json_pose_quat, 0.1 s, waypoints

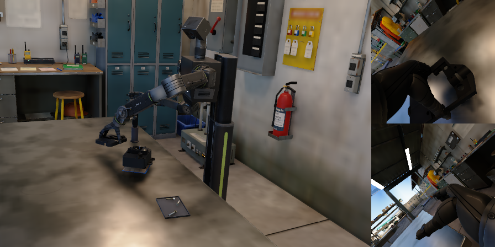R 359 -503 150, 76 64 6, 63 -76 16, 81, tips 13 -11 103, 17 86 105, 3 90 105, -10 90 102, -24 88 86. L 554 196 66, 2 -2 -100, -73 68 -3, 81, tips 13 15 101, 17 -95 101, 4 -94 103, -10 -94 99, -24 -87 86. Base. Camera 650 1998 699, -25 -93 -28, -97 24 6
{"right": {"position": [0.359, -0.503, 0.150], "rotation": [0.194, -0.621, -0.286, -0.703], "gripper": 0.081, "thumb": [0.013, -0.011, 0.103], "index": [0.017, 0.086, 0.105], "middle": [0.003, 0.090, 0.105], "ring": [-0.010, 0.090, 0.102], "little": [-0.024, 0.088, 0.086]}, "left": {"position": [0.554, 0.196, 0.066], "rotation": [0.005, -0.401, 0.916, -0.013], "gripper": 0.081, "thumb": [0.013, 0.015, 0.101], "index": [0.017, -0.095, 0.101], "middle": [0.004, -0.094, 0.103], "ring": [-0.010, -0.094, 0.099], "little": [-0.024, -0.087, 0.086]}, "base": [0.000, 0.000, 0.000]}

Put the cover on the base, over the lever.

{"right": {"position": [0.359, -0.503, 0.151], "rotation": [0.196, -0.623, -0.288, -0.700], "gripper": 0.080, "thumb": [0.013, -0.011, 0.104], "index": [0.017, 0.089, 0.104], "middle": [0.004, 0.090, 0.105], "ring": [-0.011, 0.090, 0.102], "little": [-0.023, 0.087, 0.087]}, "left": {"position": [0.516, 0.275, 0.124], "rotation": [0.005, -0.437, 0.899, -0.013], "thumb": [0.011, 0.003, 0.104], "index": [0.018, -0.081, 0.106], "middle": [0.004, -0.090, 0.103], "ring": [-0.010, -0.090, 0.100]}, "base": [0.000, -0.001, 0.000]}
